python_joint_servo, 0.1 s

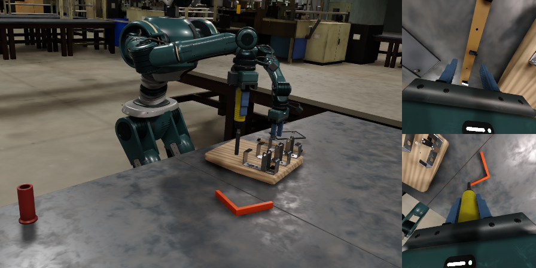R joints 89 49 -73 75 -95 105 -20, 541 -343 1051, 1 -1 -100, 71 -70 1, 33. L joints 76 41 -101 91 -101 71 49, 474 202 807, 0 0 -100, -8 -100 0, 53. Torso joints 406. Base. Camera 1007 -1362 1353, -48 81 -33, 85 52 5
right.servo_j([1.549, 0.847, -1.273, 1.309, -1.664, 1.840, -0.346])
right.gripper.move(0.033)
left.servo_j([1.329, 0.709, -1.756, 1.585, -1.766, 1.237, 0.850])
left.gripper.move(0.053)
torso.move(0.406)
base.move(0.000, 0.000, 0.000)

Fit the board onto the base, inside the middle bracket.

right.servo_j([1.550, 0.847, -1.272, 1.310, -1.663, 1.841, -0.346])
right.gripper.move(0.000)
left.servo_j([1.327, 0.708, -1.756, 1.584, -1.767, 1.234, 0.848])
left.gripper.move(0.035)
